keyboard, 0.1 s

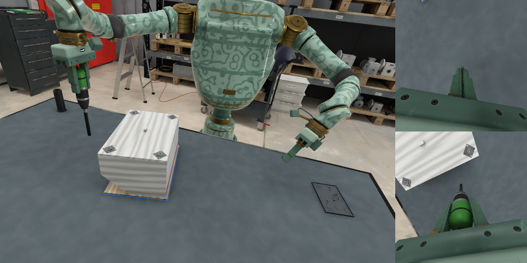R -321 249 625, 0 100 0, -23 0 -97, 35. L 351 432 603, -49 86 -11, 54 40 73, 2. Base. Camera 574, 5 51 86, 100 -10 0

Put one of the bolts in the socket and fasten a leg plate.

R> x10 L> a18 r3 w1 i2 q2 j3 x2
